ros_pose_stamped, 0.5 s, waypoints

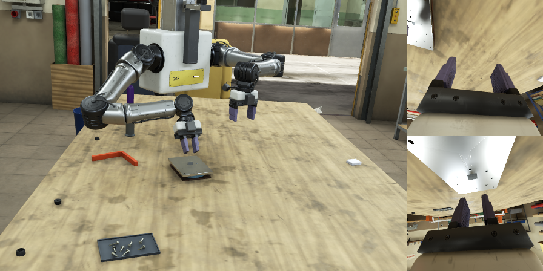R 479 -303 92, 55 -20 -81, 35 94 0, 28. L 533 -96 202, 0 0 -100, 21 98 0, 72. Base. Camera 1595 -1308 633, -69 66 -31, 68 74 6
right_pose: {position: {x: 0.4793, y: -0.3026, z: 0.0925}, orientation: {x: 0.167, y: 0.936, z: -0.053, w: 0.306}}
right_gripper: {position: 0.0276}
left_pose: {position: {x: 0.5327, y: -0.0958, z: 0.2018}, orientation: {x: -0.106, y: -0.994, z: 0.002, w: 0.000}}
left_gripper: {position: 0.0720}
base: {forward: 0.0000, left: 0.0000, turn_left: 0.000}

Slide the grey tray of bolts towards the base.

right_pose: {position: {x: 0.4788, y: -0.3032, z: 0.1872}, orientation: {x: 0.167, y: 0.936, z: -0.054, w: 0.306}}
base: {forward: -0.0001, left: -0.0001, turn_left: 0.000}
